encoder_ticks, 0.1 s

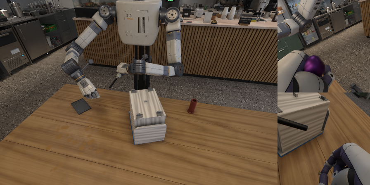R joints 37 41 -43 92 79 -67 -11, 526 -154 176, -29 20 -94, 68 73 -6, 0, tips 18 41 106, 19 53 108, 6 45 63, -10 43 56, -22 42 51. L joints 26 13 -38 102 88 -94 -42, 330 -44 233, -44 -22 -87, 25 90 -35, 0, tips 37 -65 102, 20 -35 72, 5 -34 71, -9 -32 64, -21 -31 61. Torso joints 799. Base. Camera 1103 223 712, -77 -16 -62, -21 98 0
2470,2512,1563,3092,2945,1280,1922,0,18,41,106,19,53,108,6,45,63,-10,43,56,-22,42,51,2349,2194,1613,3210,3054,978,1572,0,37,-65,102,20,-35,72,5,-34,71,-9,-32,64,-21,-31,61,799,0,0,2048

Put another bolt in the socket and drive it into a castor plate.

2524,2458,1550,3035,2993,1220,1854,0,20,53,98,21,43,101,6,45,63,-10,43,56,-22,42,52,2349,2195,1613,3213,3053,978,1572,0,34,-70,100,22,-43,54,7,-45,57,-10,-42,55,-21,-40,49,799,0,0,2048
